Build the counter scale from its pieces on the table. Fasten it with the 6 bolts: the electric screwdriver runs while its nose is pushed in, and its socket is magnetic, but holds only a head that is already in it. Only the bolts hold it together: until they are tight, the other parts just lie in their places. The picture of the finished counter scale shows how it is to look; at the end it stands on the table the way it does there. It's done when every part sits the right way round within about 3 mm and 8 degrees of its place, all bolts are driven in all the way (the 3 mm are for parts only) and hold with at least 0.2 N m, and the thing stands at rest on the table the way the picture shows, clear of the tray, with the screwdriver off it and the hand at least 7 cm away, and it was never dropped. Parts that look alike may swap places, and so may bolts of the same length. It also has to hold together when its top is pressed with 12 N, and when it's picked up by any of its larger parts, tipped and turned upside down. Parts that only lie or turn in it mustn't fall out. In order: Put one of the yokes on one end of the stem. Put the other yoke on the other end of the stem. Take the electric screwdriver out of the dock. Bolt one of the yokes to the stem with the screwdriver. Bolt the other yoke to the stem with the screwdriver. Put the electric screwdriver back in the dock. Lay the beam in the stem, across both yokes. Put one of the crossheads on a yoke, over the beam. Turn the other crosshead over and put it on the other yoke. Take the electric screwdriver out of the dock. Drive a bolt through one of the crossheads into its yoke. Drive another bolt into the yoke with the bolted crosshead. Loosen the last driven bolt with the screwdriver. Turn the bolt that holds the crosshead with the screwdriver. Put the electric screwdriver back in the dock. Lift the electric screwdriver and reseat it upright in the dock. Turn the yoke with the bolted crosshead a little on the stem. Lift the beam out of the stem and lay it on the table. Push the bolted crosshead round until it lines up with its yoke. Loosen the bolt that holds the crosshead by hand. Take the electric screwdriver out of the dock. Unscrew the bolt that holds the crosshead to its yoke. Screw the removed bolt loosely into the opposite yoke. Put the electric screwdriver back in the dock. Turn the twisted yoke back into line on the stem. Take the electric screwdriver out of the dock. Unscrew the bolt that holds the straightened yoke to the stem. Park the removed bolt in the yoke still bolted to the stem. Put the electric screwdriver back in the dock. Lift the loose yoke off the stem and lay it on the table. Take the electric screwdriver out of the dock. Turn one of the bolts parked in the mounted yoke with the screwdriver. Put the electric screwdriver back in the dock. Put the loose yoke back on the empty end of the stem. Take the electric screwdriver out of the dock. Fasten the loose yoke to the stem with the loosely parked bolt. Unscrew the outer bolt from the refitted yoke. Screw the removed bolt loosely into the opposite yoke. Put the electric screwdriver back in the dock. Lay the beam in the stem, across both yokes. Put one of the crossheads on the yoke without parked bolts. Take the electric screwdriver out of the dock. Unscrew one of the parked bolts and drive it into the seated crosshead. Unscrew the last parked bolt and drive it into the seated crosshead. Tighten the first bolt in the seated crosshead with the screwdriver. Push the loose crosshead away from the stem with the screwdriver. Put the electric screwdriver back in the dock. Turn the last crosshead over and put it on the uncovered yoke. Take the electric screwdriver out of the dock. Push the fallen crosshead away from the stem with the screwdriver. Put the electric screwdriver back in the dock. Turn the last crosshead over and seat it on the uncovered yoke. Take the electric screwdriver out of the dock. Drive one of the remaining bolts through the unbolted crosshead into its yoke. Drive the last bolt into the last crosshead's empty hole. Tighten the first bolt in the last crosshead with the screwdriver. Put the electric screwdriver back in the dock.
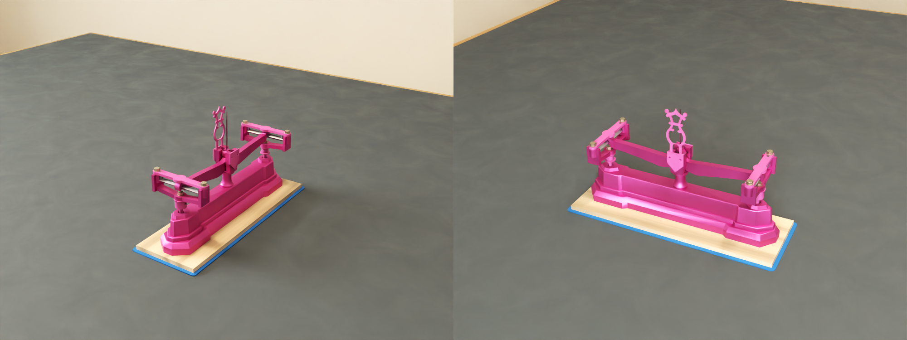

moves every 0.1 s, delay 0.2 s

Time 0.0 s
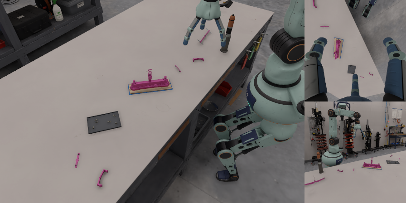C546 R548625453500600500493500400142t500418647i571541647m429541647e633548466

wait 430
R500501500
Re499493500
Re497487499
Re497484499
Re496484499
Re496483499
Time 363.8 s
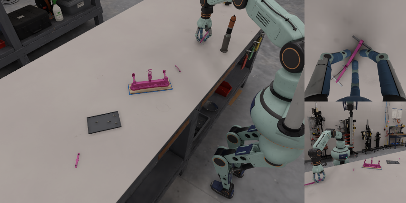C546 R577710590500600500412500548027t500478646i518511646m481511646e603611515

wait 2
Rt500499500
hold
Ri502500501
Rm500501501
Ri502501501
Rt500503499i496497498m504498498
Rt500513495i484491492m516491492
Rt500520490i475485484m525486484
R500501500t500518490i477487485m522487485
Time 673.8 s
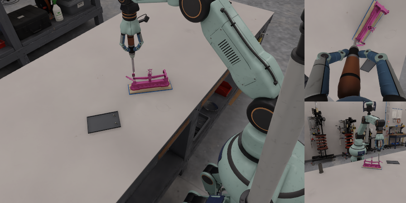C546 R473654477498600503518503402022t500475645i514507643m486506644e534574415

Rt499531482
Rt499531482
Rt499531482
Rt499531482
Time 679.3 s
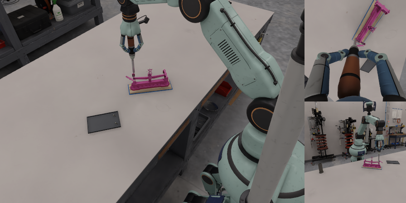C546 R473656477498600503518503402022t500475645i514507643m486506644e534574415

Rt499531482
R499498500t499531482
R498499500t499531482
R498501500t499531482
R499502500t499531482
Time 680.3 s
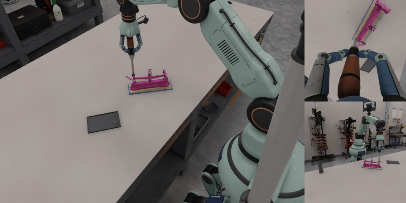C546 R472656477498600503518503402022t500475645i514507643m486506644e533574415

Rt499531482
Rt499531482
Rt499531482
Rt499531482
Rt499531482
Rt499531482
Rt499531482
Rt499531482
Rt499531482
Rt499531482
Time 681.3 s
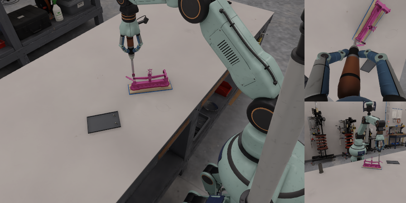C546 R472656477498600503518503402022t500475645i514507643m486506644e533574415

Rt499531482
Rt499531482
Rt499531482
Rt499531482
Rt499531482
Rt499531482
Rt499531482
Rt499531482
Rt499531482
Rt499531482i477481481
Rt499531482
Rt499531482
Rt499531482
Rt499531482
Rt499531482
Rt499531482
Rt499531482
Rt499531482
Rt499531482
Rt499531482
Rt499531482
Rt499531482
Rt499531482
Rt499531482
Rt499531482
Rt499531482
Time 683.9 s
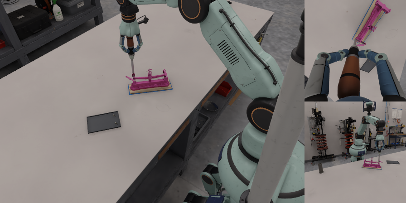C546 R472656477498600503518503402022t500475645i514507643m486506644e533574415

Rt499531482
Rt499531482m525481480
Rt499531482
Rt499531482
Rt499531482
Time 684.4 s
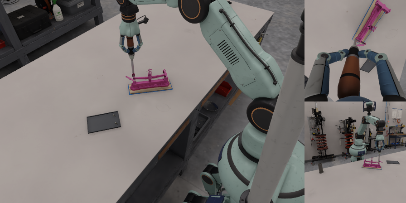C546 R472656477498600503518503402022t500475645i514507643m486506644e533574415

Rt499531482
Rt499531482
Rt499531482
Rt499531482
Rt499531482
Rt499531482
Rt499531482
Rt499531482
R500500499t499531482
R501502499t499531482
R501504500t499531482
R500506500t499531482
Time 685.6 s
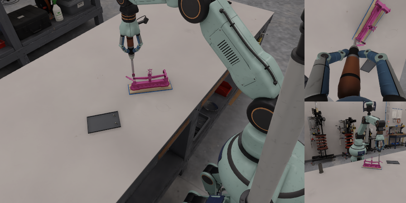C546 R472656477498600503518503402022t500475645i514507643m486506644e534574415

R500506500t499531482
R500505500t499531482m524480480
Rt499531482
R500505500t499531482
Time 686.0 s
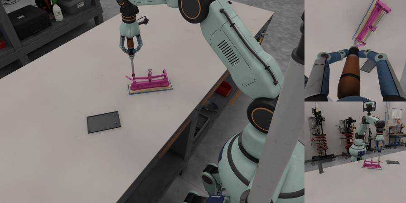C546 R472657477498600503518504402022t500475645i514507643m486506644e533574415

Rt499531482
R500505500t499531482
Rt499531482
R500505500t499531482
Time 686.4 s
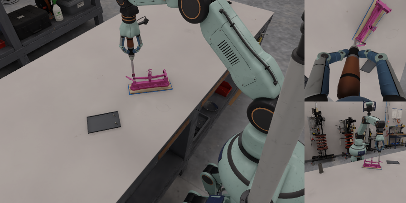C546 R472657477498600503518504402022t500475645i514507643m486506644e533574415

Rt499531482
Rt499531482
R501505500t499531482
Rt499531482
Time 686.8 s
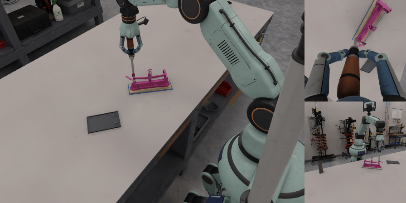C546 R472657477498600503518504402022t500475645i514507643m486506644e533575415

R500505500t499531482
Rt499531482
Rt499531482i477482482
R501505500t499531482
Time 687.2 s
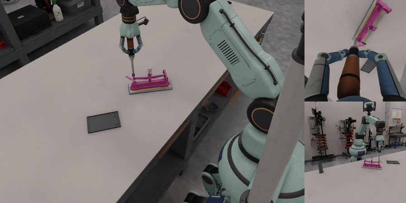C546 R472657477498600503518504402022t500475645i514507643m486506644e533574415

Rt499531482
Rt499531482
Rt499531482
Rt499531482
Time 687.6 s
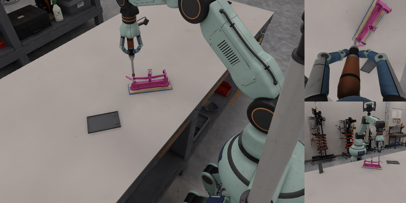C546 R472658477498600503518504402022t500475645i514507643m486506644e533574415

R500505500t499531482
R500504500t499531482
R500501500t499531482
R500497500t499531482
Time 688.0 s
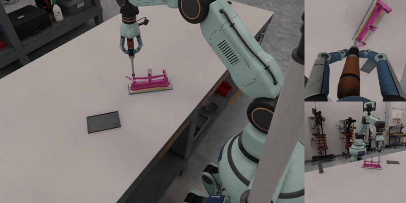C546 R472658477498600503518503402022t500475645i514507643m486506644e533575415

R500498500t499531482
R500499500t499531482
Rt499531482
Rt499531482
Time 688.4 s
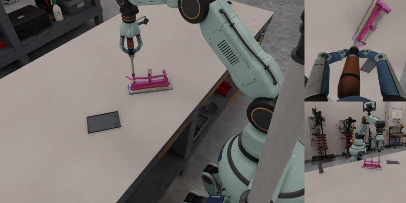C546 R472657477498600503518503402022t500475645i514507643m486506644e533574415

Rt499531482i477482481
Rt499531482
Rt499531482
Rt499531482
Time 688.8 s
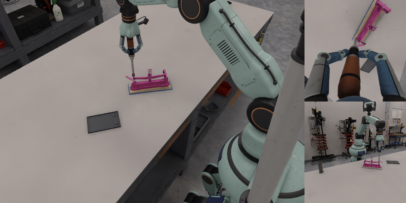C546 R472657477498600503518503402022t500475645i514507643m486506644e533574415

Rt499531482
Rt499531482
Rt499531482
Rt499531482
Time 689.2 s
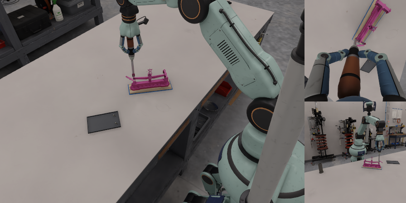C546 R472657477498600503518503402022t500475645i514507643m486506644e533574415

Rt499531482
Rt499531482
Rt499531482
Rt499531482
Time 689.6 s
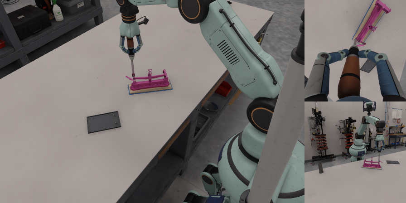C546 R472657477498600503518503402022t500475645i514507643m486506644e533574415

Rt499531482
Rt499531482
Rt499531482
Rt499531482
Rt499531482
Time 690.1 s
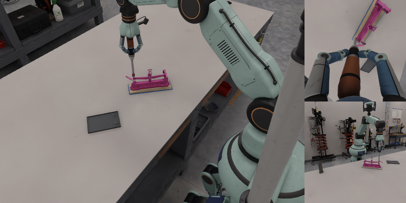C546 R472657477498600503518503402022t500475645i514507643m486506644e533574415

Rt499531482
Rt499531482
Rt499531482
Rt499531482
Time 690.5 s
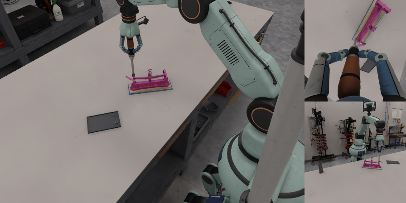C546 R472657477498600503518503402022t500475645i514507643m486506644e533574415

Rt499531482
Rt499531482
Rt499531482
Rt499531482
Rt499531482
Rt499531482
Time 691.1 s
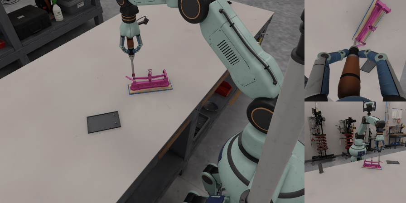C546 R472657477498600503518503402022t500475645i514507643m486506644e533574415

Rt499531482
Rt499531482
Rt499531482
Rt499531482
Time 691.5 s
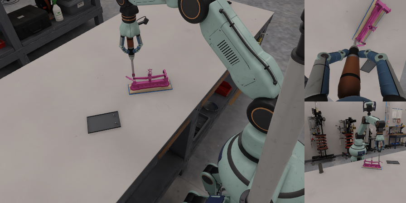C546 R472657477498600503518503402022t500475645i514507643m486506644e533574415

Rt499531482
Rt499531482
Rt499531482
Rt499531482
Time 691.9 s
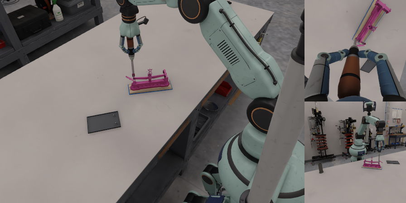C546 R472657477498600503518503402022t500475645i514507643m486506644e533574415

Rt499531482
Rt499531482
Rt499531482
Rt499531482
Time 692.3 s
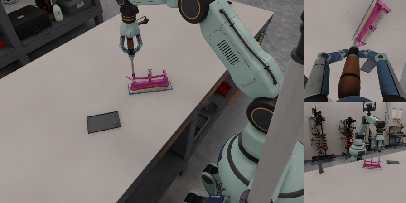C546 R472657477498600503518503402022t500475645i514507643m486506644e533574415

Rt499531482
Rt499531482
Rt499531482
Rt499531482
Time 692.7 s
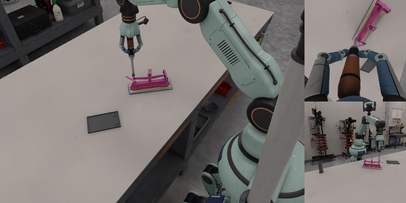C546 R472657477498600503518503402022t500475645i514507643m486506644e533574415

Rt499531482
Rt499531482
Rt499531482
Rt499531482
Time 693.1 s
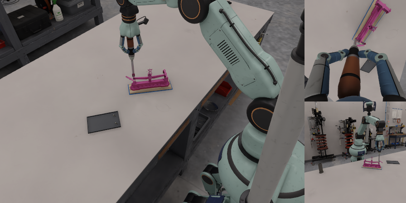C546 R472657477498600503518503402022t500475645i514507643m486506644e533574415

R500498500t499531482
R500495500t499531482
R500492500t499531482
R500488499t499531482
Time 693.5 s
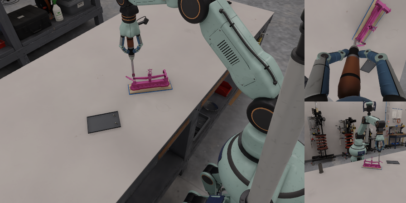C546 R472657477498600503518503402022t500475645i514507643m486506644e533574415

R500487499t499531482
R500487500t499531482
R500488500t499531482
R501490499500500501500t499531482
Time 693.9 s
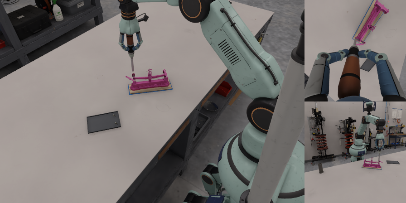C546 R472652477498600503518503402022t500475645i514507643m486506644e534573414

R501492499t499531482
Rt499531482
Rt499531482
R500499500t499531482
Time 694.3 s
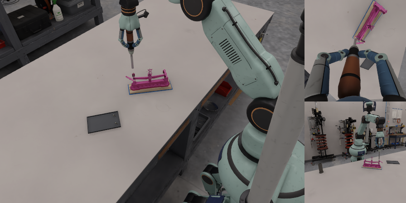C546 R472648477497600503518503402022t500475645i514507643m486506644e535572414

Rt499531482
Rt499531482
Rt499531482
Rt499531482
Rt499531482
Rt499531482
Rt499531482
Rt499531482
Rt499531482
Rt499531482
Rt499531482
Rt499531482
Rt499531482
Rt499531482
Rt499531482
Rt499531482
Rt499531482
Rt499531482
Rt499531482
Rt499531482
Rt499531482
Rt499531482
Rt499531482
Rt499531482
Rt499531482
Rt499531482
Rt499531482
Rt499531482m524480479
Rt499531482
Rt499531482
Rt499531482
Rt499531482
Rt499531482
Rt499531482
Rt499531482
Rt499531482
Rt499531482
Rt499531482
Rt499531482
Rt499531482
Rt499531482
Rt499531482
Rt499531482i476482481
Rt499531482
Rt499531482
Rt499531482
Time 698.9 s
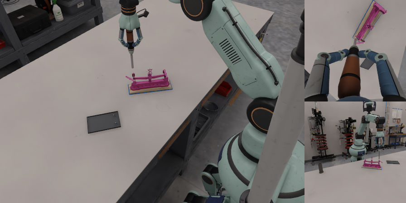C546 R472648477497600503518503402022t500475645i514507643m486506644e535572414

R500502500t499531482
R500505500t499531482
R500508500t499531482
R501510500t499531482
R500510500t499531482
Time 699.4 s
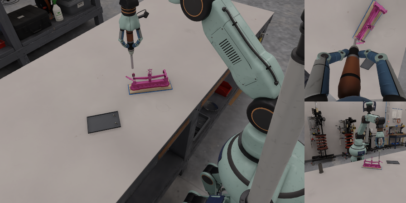C546 R472650477497600503518503402022t500475645i514507643m486506644e535572414

R500508500t499531482i477481481
R500504499t499531482
Rt499531482
Rt499531482
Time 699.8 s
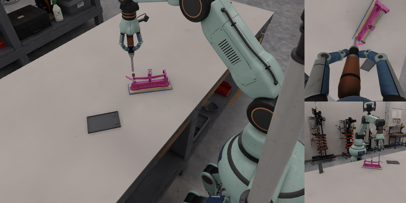C546 R472654477497600503518503402022t500475645i514507643m486506644e534573415

Rt499531482
Rt499531482
Rt499531482
Rt499531482
Rt499531482
Rt499531482
Rt499531482
Rt499531482
Rt499531482
Rt499531482
Rt499531482
Rt499531482
Rt499531482
Rt499531482
Rt499531482
Rt499531482
Rt499531482
Rt499531482
Rt499531482
Rt499531482
Rt499531482
Rt499531482
Rt499531482
Rt499531482
Rt499531482
Rt499531482
Rt499531482
Rt499531482
Rt499531482
Rt499531482
Rt499531482
Rt499531482
Rt499531482
Rt499531482
Rt499531482
Rt499531482
Rt499531482
Rt499531482
Rt499531482
Rt499531482
Rt499531482
R500500500t499531482
R500502501t499531482
R500503501t499531482
R500503500t499531482
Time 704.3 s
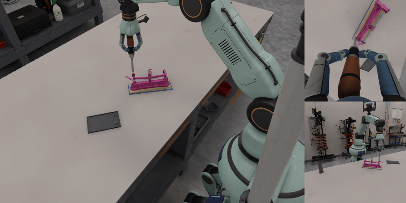C546 R472655477497600503518503402022t500475645i514507643m486506644e534573415

R500504500t499531482
R500504500t499531482
R500499500t499531482
Rt499531482
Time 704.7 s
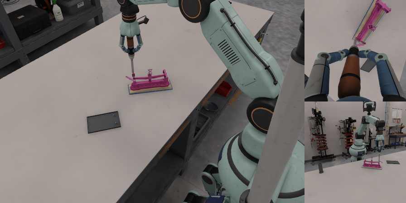C546 R472656477497600503518503402022t500475645i514507643m486506644e534574415

Rt499531482
Rt499531482
Rt499531482
Rt499531482
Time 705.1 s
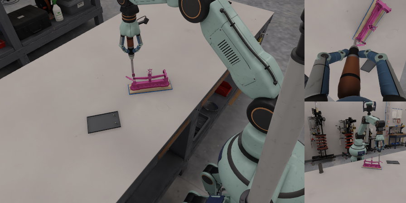C546 R472656477497600503518503402022t500475645i514507643m486506644e534574415

Rt499531482
Rt499531482
Rt499531482
Rt499531482
Rt499531482
Rt499531482
Rt499531482
Rt499531482
Rt499531482
Rt499531482
Rt499531482
Rt499531482
Rt499531482
Rt499531482
Rt499531482
Rt499531482
Rt499531482
Rt499531482
Rt499531482
Rt499531482
Rt499531482
R501499500t499531482
R501498500t499531482
R501497500t499531482
Rt499531482
R501499500t499531482
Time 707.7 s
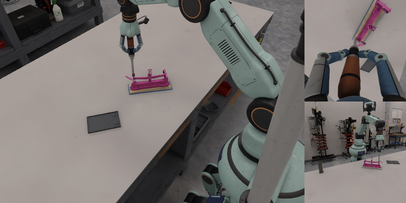C546 R472656477497600503518503402022t500475645i514507643m486506644e534574415

R501501499t499531482
R501502499t499531482
R500502500t499531482
R500502501t499531482
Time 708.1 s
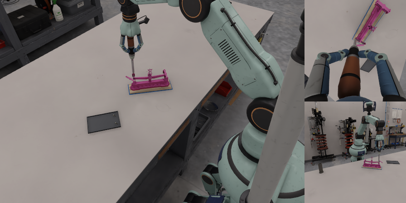C546 R473656477497600503518503402022t500475645i514507643m486506644e534573415

R500499500t499531482
Rt499531482m524481480
Rt499531482
Rt499531482
